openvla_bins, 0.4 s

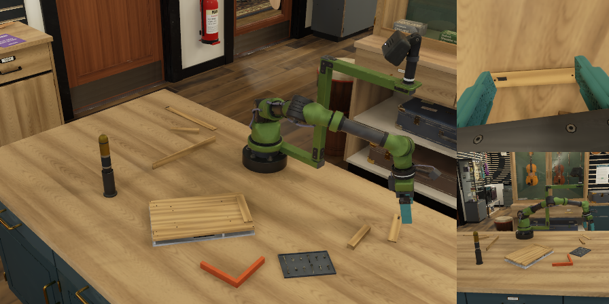R 542 175 1635, 22 88 43, -31 48 -82, 94. Camera 1051, 0 -87 -50

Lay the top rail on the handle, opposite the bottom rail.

116 137 125 132 77 102 255
